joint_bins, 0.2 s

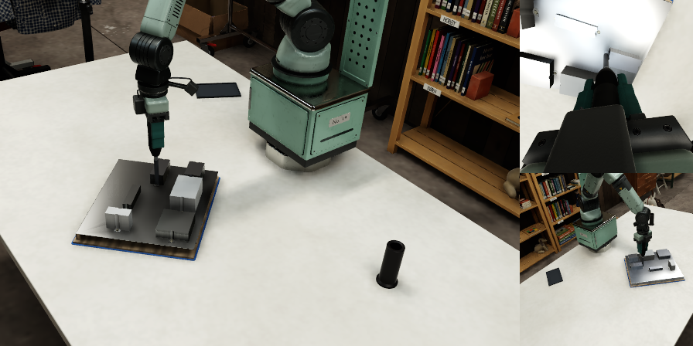R joints 24 39 27 114 -29 34 41, 435 -49 925, -1 1 -100, -31 -95 -1, 33. Camera 1040 1033 1687, -54 -62 -57, -78 62 7

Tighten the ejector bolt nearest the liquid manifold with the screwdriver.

132 129 133 128 121 130 106 0
